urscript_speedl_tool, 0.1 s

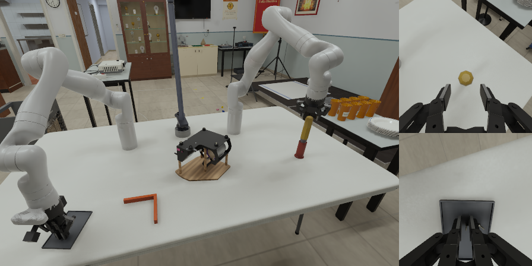R -473 622 435, 0 100 0, -100 0 1, 13. L 516 395 873, 25 87 43, 86 0 -50, 55. Camera 1410, -1 49 87, 100 1 0

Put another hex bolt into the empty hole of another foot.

speedl(in_tool([0.000, 0.000, 0.000, 0.00, 0.00, 0.00]), a=5) # right
rq_move(255) # right
speedl(in_tool([0.000, 0.000, 0.000, 0.00, 0.00, 0.00]), a=5) # left
rq_move(92) # left
